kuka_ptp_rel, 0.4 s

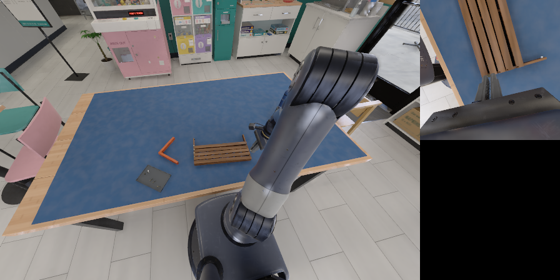R joints 38 31 106 18 53 -133, 356 -164 73, 3 29 -96, 99 -12 -1, 6. Torso joints 430. Base. Camera 13 137 687, 59 -12 -80, -20 -98 0

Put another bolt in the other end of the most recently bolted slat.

PTP_REL {A1 0.32, A2 1.75, A3 -0.18, A4 0.28, A5 -1.43, A6 -0.84}
GRIP(4.8)
